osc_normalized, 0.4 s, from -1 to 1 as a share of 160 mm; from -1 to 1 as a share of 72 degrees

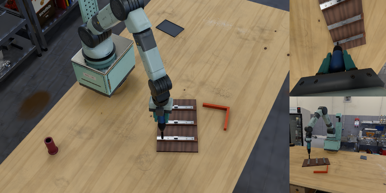R 429 -189 175, 0 0 -100, 94 35 0, 36. Camera 917 -1001 1465, -37 53 -77, 86 51 -6

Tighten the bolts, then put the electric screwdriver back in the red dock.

[0.000, 0.000, 0.000, 0.000, 0.000, 0.000, 0.45]
